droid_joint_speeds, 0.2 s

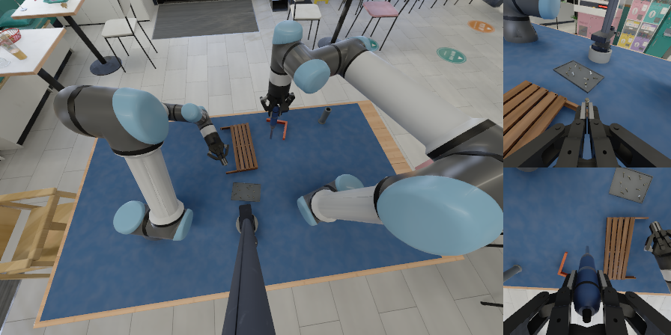R joints 19 -13 106 93 91 16, 391 -171 317, 0 -1 -100, -5 100 -1, 30. L joints 14 27 110 76 57 25, 320 83 72, -84 -34 -42, -43 89 13, 2. Camera -99 -8 843, 43 -6 -90, -13 -99 0

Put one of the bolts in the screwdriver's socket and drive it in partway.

[0.57, 0.16, -0.06, 0.10, 0.00, 0.57, 1.00, -0.07, 0.25, -0.16, -0.36, -0.05, -0.64, 1.00]
